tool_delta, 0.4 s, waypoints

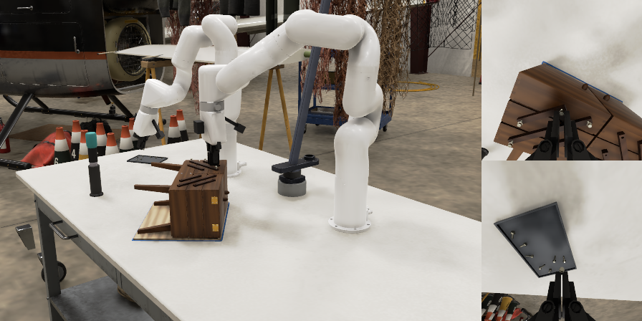R -430 554 2228, -29 95 13, -60 -7 -79, 2. L -93 452 1627, 0 100 0, 41 0 -91, 6. Camera 635, 0 27 96, 100 2 0

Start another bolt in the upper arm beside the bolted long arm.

R500500500500500500498 L506490503500500606494
